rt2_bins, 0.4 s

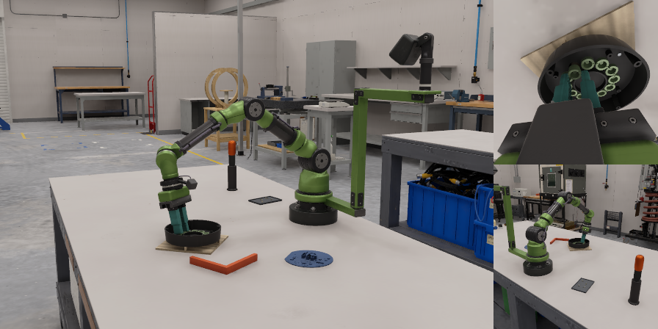R 502 70 47, -13 17 -98, -81 -59 0, 19. Camera 932 1552 513, -39 -90 -17, -92 40 0

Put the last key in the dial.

0 128 127 125 128 128 128 225
